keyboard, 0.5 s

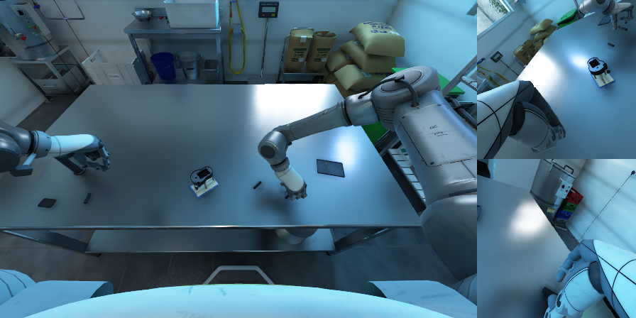R 211 634 328, 9 99 4, 65 -2 -76, 12, tips 16 30 122, 18 71 124, 7 47 80, -11 44 71. L -423 456 322, 0 100 0, -64 0 -77, 0, tips 18 -47 132, 18 -54 135, 7 -49 67, -11 -47 60. Base. Head 0 52. Camera 659, 0 79 61, 100 0 0

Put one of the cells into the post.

R> d4 f21 w2 i3 l4 x1
